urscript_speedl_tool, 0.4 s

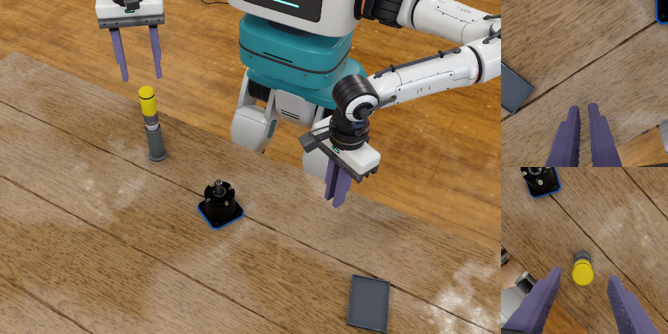R -235 683 894, 2 99 -13, -99 0 -15, 60. L 173 797 640, 0 100 0, -58 0 81, 12. Base. Camera 945, 0 74 67, 100 0 0

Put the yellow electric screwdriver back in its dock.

halt
